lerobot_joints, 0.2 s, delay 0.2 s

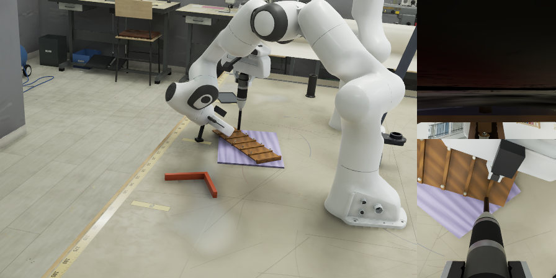R joints 43 1 -8 137 -1 42 -24, 462 -78 211, 0 -1 -100, 87 -50 1, 37. L joints 29 48 0 97 55 71 34, 507 -40 35, -60 -56 -57, 68 -73 0, 0. Camera 202 1715 701, 19 -91 -37, -97 -23 7
{"right_j1.pos": 43.0, "right_j2.pos": 0.6, "right_j3.pos": -7.8, "right_j4.pos": 137.5, "right_j5.pos": -0.7, "right_j6.pos": 42.1, "right_j7.pos": -24.4, "right_grip.pos": 46, "left_j1.pos": 28.6, "left_j2.pos": 48.4, "left_j3.pos": -0.2, "left_j4.pos": 97.0, "left_j5.pos": 55.2, "left_j6.pos": 71.1, "left_j7.pos": 34.4, "left_grip.pos": 0}

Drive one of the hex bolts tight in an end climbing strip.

{"right_j1.pos": 43.0, "right_j2.pos": 1.1, "right_j3.pos": -7.8, "right_j4.pos": 138.0, "right_j5.pos": -0.6, "right_j6.pos": 41.0, "right_j7.pos": -24.5, "right_grip.pos": 0, "left_j1.pos": 28.7, "left_j2.pos": 48.7, "left_j3.pos": -0.2, "left_j4.pos": 97.0, "left_j5.pos": 55.2, "left_j6.pos": 70.9, "left_j7.pos": 34.4, "left_grip.pos": 0}
